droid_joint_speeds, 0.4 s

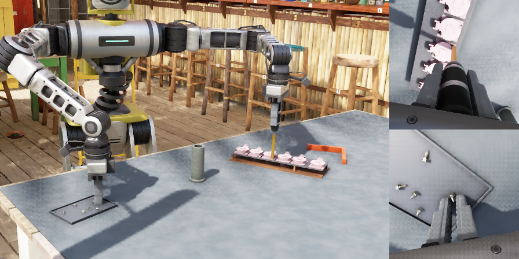R joints 91 25 -125 82 -83 56 158, 483 -151 15, 0 0 -100, -97 24 0, 8. L joints 84 80 -87 100 -92 88 -116, 396 438 160, 0 0 -100, 71 -71 0, 30. Torso joints 394. Base. Camera 1734 -404 589, -88 37 -29, 38 92 2

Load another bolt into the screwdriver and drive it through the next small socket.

[0.00, -0.01, 0.00, -0.01, 0.00, 0.00, 0.00, 1.00, -0.03, 0.01, -0.02, -0.01, -0.01, -0.05, -0.01, 1.00, 0.000, 0.000, 0.000, 0.000]
